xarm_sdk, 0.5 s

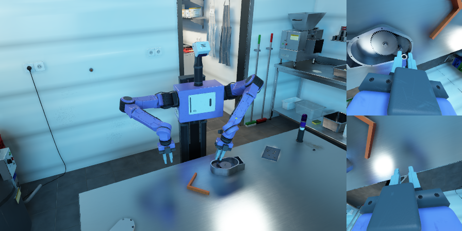R 449 -324 126, 0 5 -100, 0 -100 -5, 25. L 472 -15 98, -6 -30 -95, -19 -93 31, 16. Base. Camera 1581 -510 964, -88 18 -43, 22 97 -5
right.set_servo_cartesian([449.2, -324.0, 126.3, -177.0, 0.1, -0.2])
right.set_gripper_position(222)
left.set_servo_cartesian([471.8, -14.6, 98.4, 162.0, -0.2, -11.7])
left.set_gripper_position(141)
base.move(0.0, 0.0, 0.0)

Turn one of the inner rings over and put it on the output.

right.set_servo_cartesian([449.0, -330.9, 126.0, -179.7, 0.0, -0.2])
left.set_servo_cartesian([472.5, -20.4, 84.9, 179.8, -0.5, -14.7])
left.set_gripper_position(117)
